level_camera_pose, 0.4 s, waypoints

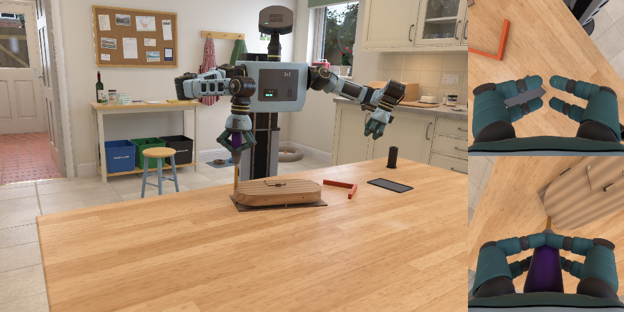R 13 292 1173, -7 100 -4, 96 5 -28, 0, tips 19 -7 105, 19 6 103, -19 13 107, -19 -13 109. L 573 296 1496, -34 94 6, 19 0 98, 8, tips 19 12 109, 19 -12 109, -19 -12 109, -19 12 109. Base. Camera 1228, 1 25 97, 100 -2 0
R503573543493600496596505472000t500500500i500500500m500500500r500500500 L643574624466594506519500598008t500500500i500500500m500500500r500500500 B500500500

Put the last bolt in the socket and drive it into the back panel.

Rt500504496i500493494m500485487r500516486
